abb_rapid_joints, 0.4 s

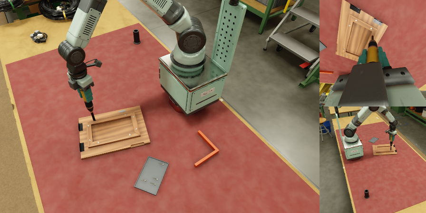R joints 27 38 25 106 -23 40 -11, 472 -102 962, 2 0 -100, 36 -93 0, 32. Camera 552 655 1690, -33 -57 -76, -86 51 -1
MoveAbsJ [27.3,38.0,24.8,105.9,-22.9,40.3,-10.5], vmax, fine, tool0;
g_MoveTo 32.0;

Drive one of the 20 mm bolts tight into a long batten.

MoveAbsJ [27.2,37.6,24.7,106.8,-23.0,39.8,-10.3], vmax, fine, tool0;
g_MoveTo 0.0;
